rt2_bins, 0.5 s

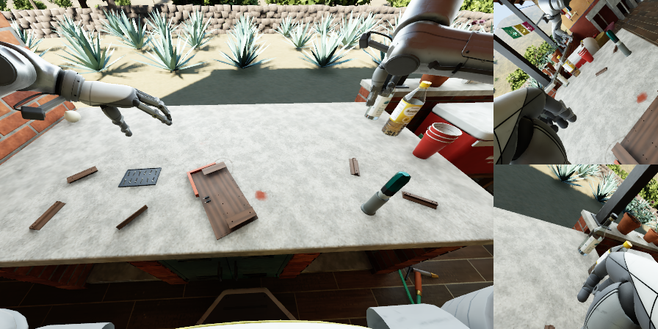R 620 -411 320, 0 0 -100, 77 -64 0, 29, tips 15 19 122, 16 82 124, 7 47 80, -11 43 71. L 553 264 287, 25 -19 -95, -21 95 -24, 104, tips 9 10 133, 25 -113 135, 6 -113 135, -11 -113 132. Base. Camera 135 -3 553, 69 -3 -72, -4 -100 0

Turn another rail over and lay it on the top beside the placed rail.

0 127 119 111 130 129 166 183 128 128 128 128 128 128 128 128 128 128 128 128 128 128 128 128 128 128 0 128 128 128 128 128 128 128 128 128 128 128 128 128 128 128
